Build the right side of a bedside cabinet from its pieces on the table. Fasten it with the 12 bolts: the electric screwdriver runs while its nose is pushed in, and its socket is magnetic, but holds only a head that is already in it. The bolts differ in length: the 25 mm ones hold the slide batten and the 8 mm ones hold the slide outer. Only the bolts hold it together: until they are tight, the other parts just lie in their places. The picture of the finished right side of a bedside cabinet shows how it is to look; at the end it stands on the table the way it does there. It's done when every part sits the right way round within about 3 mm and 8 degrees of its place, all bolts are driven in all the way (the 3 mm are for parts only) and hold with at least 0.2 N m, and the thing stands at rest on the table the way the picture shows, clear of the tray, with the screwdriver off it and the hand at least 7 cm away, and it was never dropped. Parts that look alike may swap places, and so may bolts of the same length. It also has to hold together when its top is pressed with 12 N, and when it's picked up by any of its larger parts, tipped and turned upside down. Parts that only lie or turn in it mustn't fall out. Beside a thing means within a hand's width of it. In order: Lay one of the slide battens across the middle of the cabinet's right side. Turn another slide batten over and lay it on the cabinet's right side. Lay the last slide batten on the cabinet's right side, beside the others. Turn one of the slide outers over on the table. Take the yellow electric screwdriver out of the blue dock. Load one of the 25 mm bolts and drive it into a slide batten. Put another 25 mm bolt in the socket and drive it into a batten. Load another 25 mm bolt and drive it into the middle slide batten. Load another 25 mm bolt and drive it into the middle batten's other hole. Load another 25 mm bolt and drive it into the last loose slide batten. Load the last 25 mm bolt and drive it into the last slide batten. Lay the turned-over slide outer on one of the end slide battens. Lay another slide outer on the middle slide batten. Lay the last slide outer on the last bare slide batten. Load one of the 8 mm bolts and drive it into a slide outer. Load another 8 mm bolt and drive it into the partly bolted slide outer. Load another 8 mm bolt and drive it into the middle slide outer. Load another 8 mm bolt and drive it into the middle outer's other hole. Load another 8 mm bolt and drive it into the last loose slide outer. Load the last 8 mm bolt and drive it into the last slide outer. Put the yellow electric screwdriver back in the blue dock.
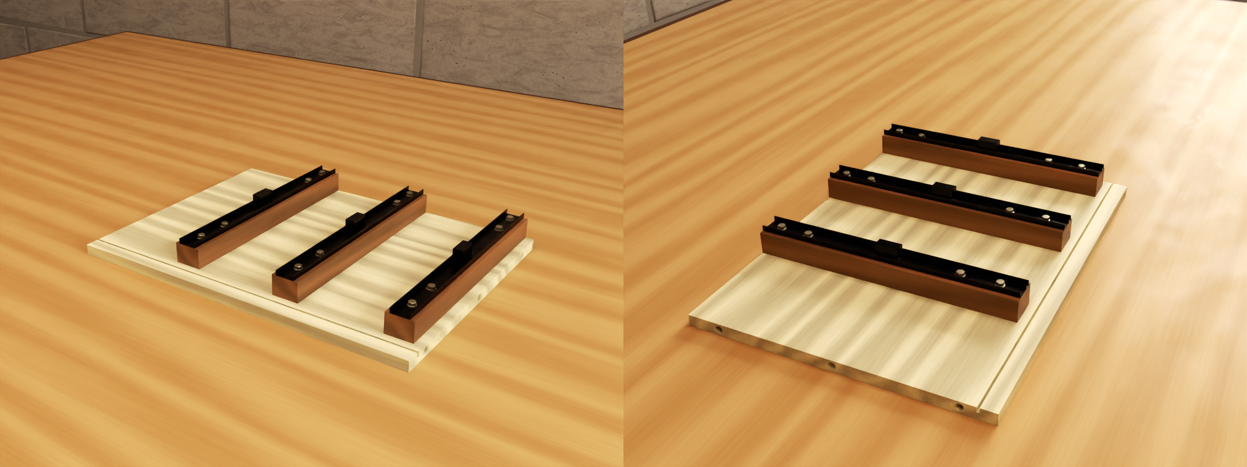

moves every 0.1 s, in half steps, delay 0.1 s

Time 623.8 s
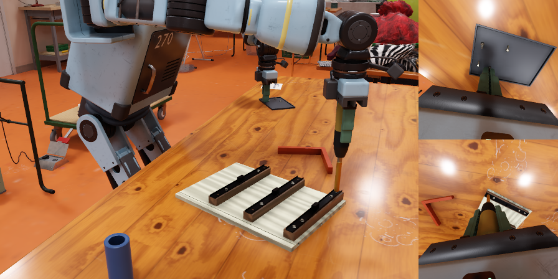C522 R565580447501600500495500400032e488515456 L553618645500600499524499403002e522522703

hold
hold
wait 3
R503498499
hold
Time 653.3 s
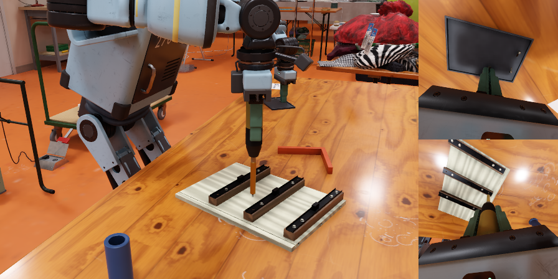C522 R517572431501600500495500400032e440509433 L570618643500600500478500598002e528530699

R503524499
R500520500
R500514500
R499512502
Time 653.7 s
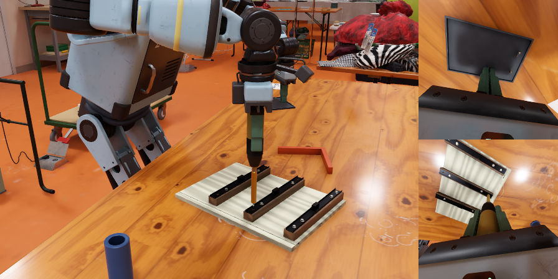C522 R517577430501600500495500400032e441511433 L570618643500600500478500598002e528530699

R499512502
R500508500
R500502500
hold
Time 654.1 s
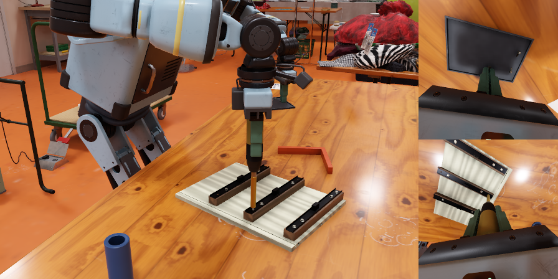C522 R517580431501600500495500400032e441512433 L570618643500600500478500598002e528530699

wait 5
R500502500
R500506500
R500510500
R500512500
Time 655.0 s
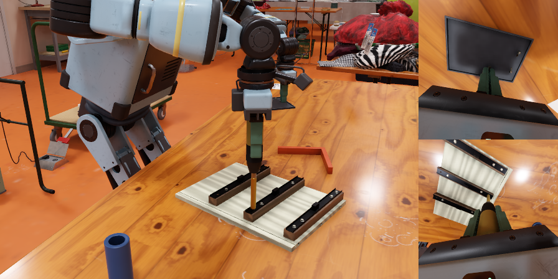C522 R517580431501600500495500400032e441512433 L570618643500600500478500598002e528530699

R500514500
R500514500
R498514499
R498514499 L501500498
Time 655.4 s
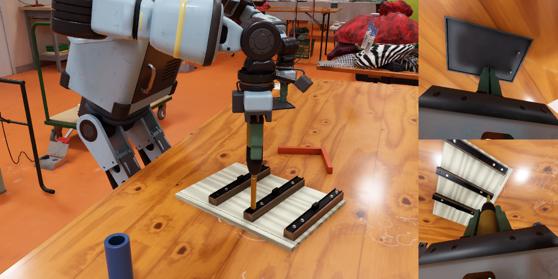C522 R517581431501600500495500400032e441513433 L570618643500600500478500598002e528530699

R500514500
R500516500
hold
hold
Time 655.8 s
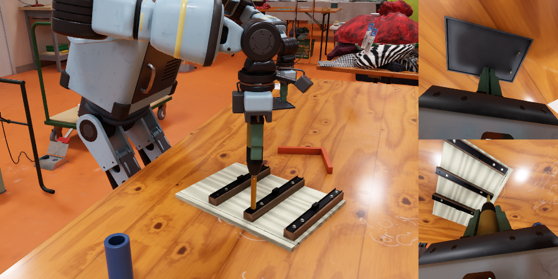C522 R517582431500600499495499400032e442513433 L570618643500600500478500598002e528530699

hold
R498516499
hold
R498516499
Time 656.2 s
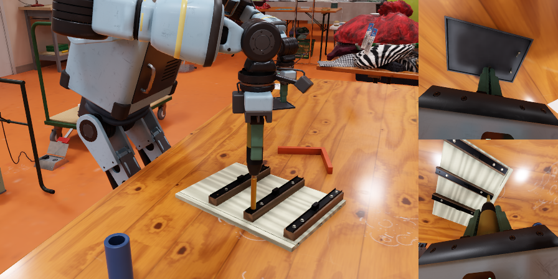C522 R517582431500600499495499400032e442513433 L570618643500600500478500598002e528530699

hold
R498518499
hold
hold
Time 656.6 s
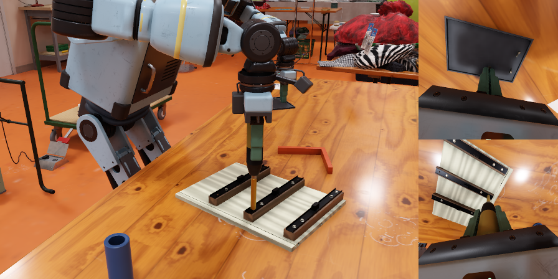C522 R517582431501600499495499400032e442513433 L570618643500600500478500598002e528530699

hold
hold
hold
R500518500
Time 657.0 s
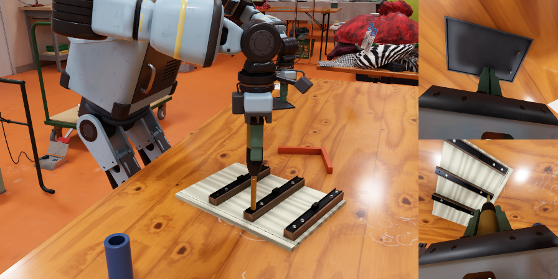C522 R517582431501600499495499400032e442513433 L570618643500600500478500598002e528530699

hold
hold
hold
hold
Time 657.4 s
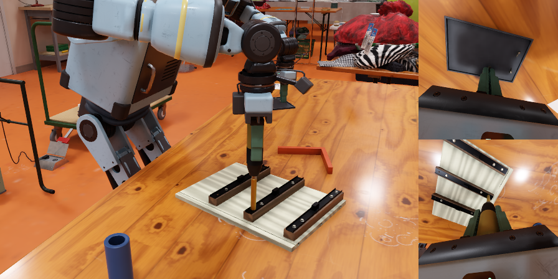C522 R518582431500600499495499400032e442513433 L570618643500600500478500598002e528530699

R498518499
hold
hold
hold
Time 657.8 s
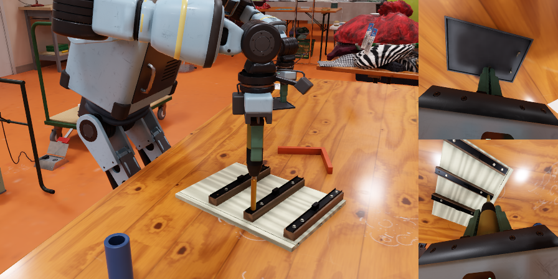C522 R517582431500600499496499400032e442513433 L570618643500600500478500598002e528530699

hold
hold
hold
hold
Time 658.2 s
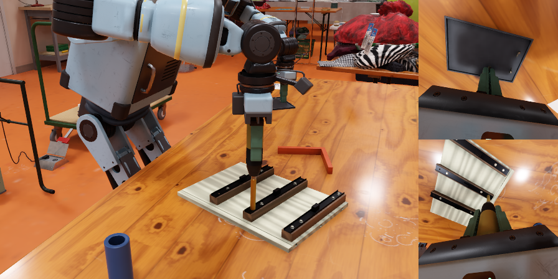C522 R517582431500600500495500400032e442513433 L570618643500600500478500598002e528530699

hold
R501520498
hold
hold
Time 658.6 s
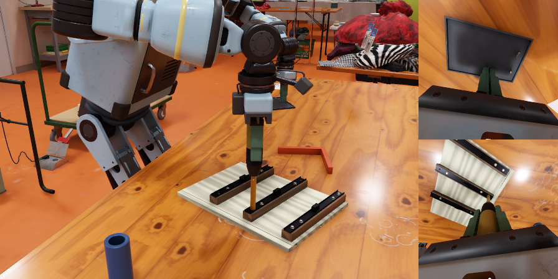C522 R517582431500600500495500400032e442513433 L570618643500600500478500598002e528530699

R499520497
hold
hold
hold
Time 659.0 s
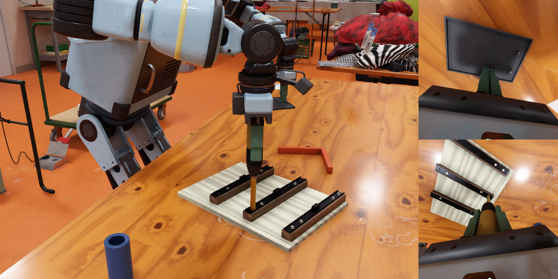C522 R517582431500600500495500400032e442513433 L570618643500600500478500598002e528530699

hold
hold
hold
hold
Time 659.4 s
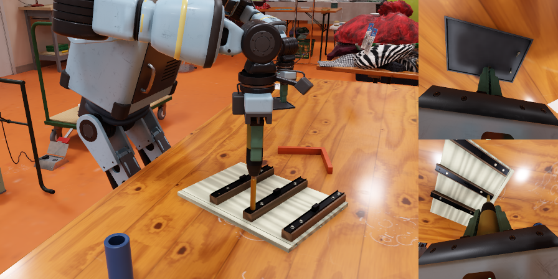C522 R517582431500600500495500400032e442513433 L570618643500600500478500598002e528530699

hold
hold
hold
hold
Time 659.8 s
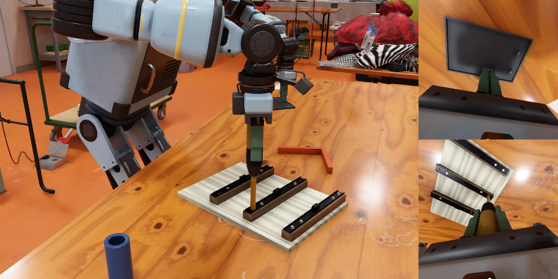C522 R517582431500600500495500400032e442513433 L570618643500600500478500598002e528530699

hold
hold
hold
hold
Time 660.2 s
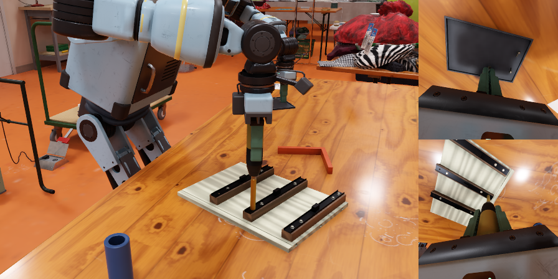C522 R517582431500600500495500400032e442513433 L570618643500600500478500598002e528530699

hold
hold
hold
hold
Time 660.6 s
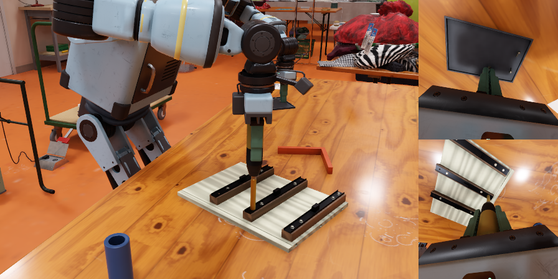C522 R517582431500600500495500400032e442513433 L570618643500600500478500598002e528530699

hold
hold
hold
hold
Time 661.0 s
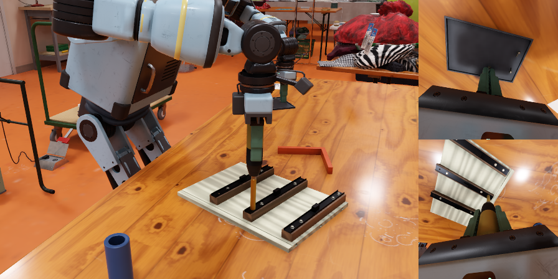C522 R517582431500600500495500400032e442513433 L570618643500600500478500598002e528530699

hold
hold
hold
hold
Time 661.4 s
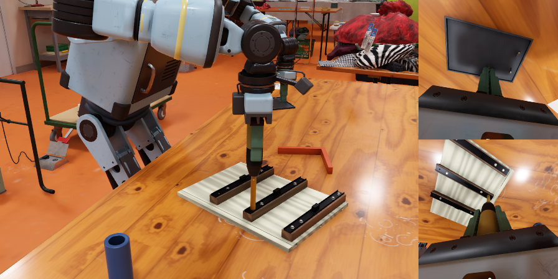C522 R517582431500600500495500400032e442513433 L570618643500600500478500598002e528530699

hold
hold
hold
hold
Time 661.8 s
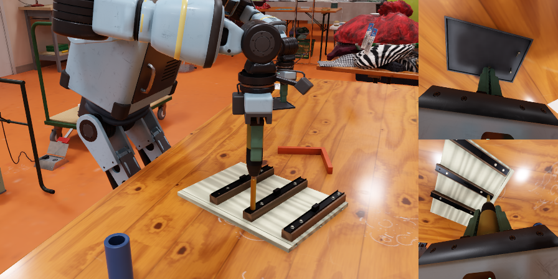C522 R517582431500600500495500400032e442513433 L570618643500600500478500598002e528530699

hold
hold
hold
hold
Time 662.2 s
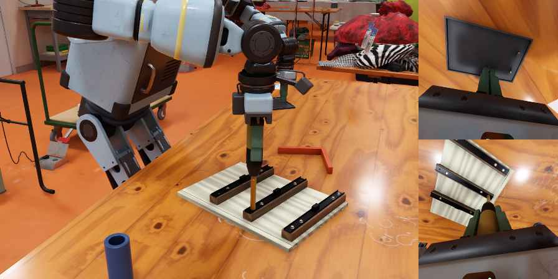C522 R517582431500600500495500400032e442513433 L570618643500600500478500598002e528530699

hold
hold
hold
hold
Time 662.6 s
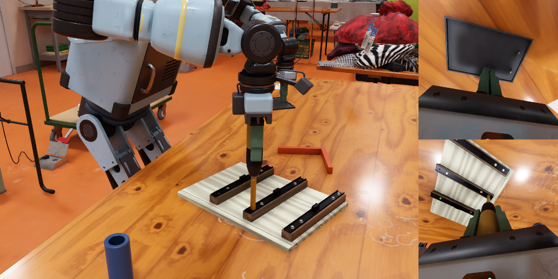C522 R517582431500600500495500400032e442513433 L570618643500600500478500598002e528530699

hold
hold
hold
hold
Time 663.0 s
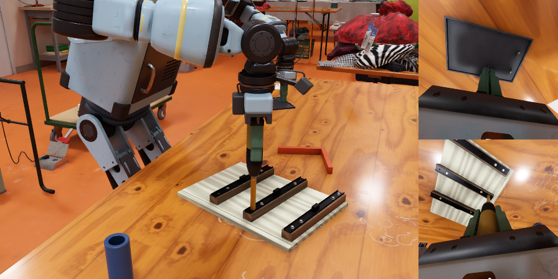C522 R517582431500600500495500400032e442513433 L570618643500600500478500598002e528530699

hold
hold
hold
hold
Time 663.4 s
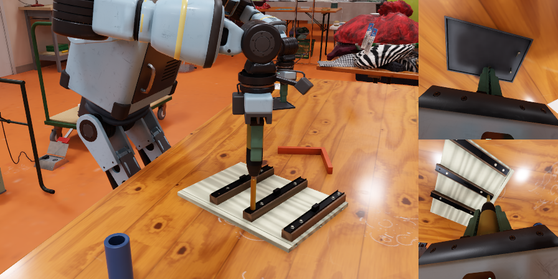C522 R517582431500600500495500400032e442513433 L570618643500600500478500598002e528530699

hold
hold
hold
hold
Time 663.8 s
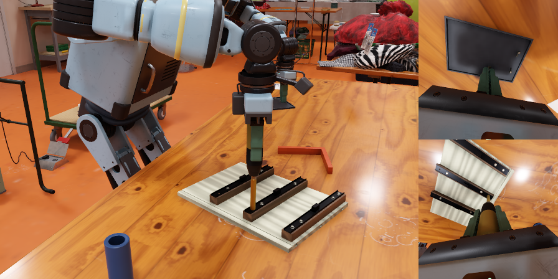C522 R517582431500600500495500400032e442513433 L570618643500600500478500598002e528530699

hold
hold
hold
hold
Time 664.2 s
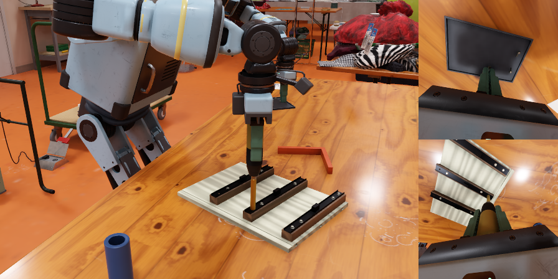C522 R517582431500600500495500400032e442513433 L570618643500600500478500598002e528530699

hold
hold
hold
hold
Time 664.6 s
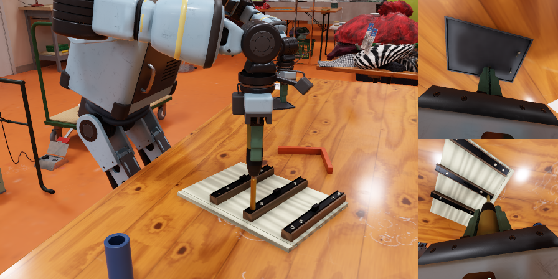C522 R517582431500600500495500400032e442513433 L570618643500600500478500598002e528530699

hold
hold
hold
hold
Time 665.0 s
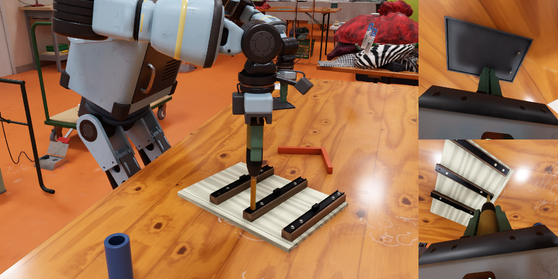C522 R517582431500600500495500400032e442513433 L570618643500600500478500598002e528530699

hold
hold
hold
hold
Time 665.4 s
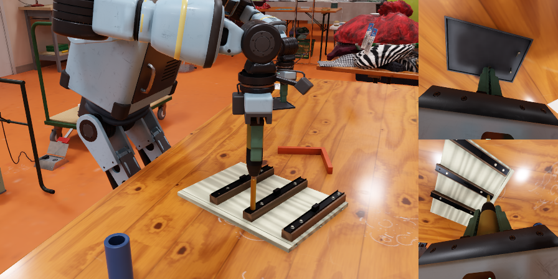C522 R517582431500600500495500400032e442513433 L570618643500600500478500598002e528530699

hold
hold
hold
R498514499 L501490498
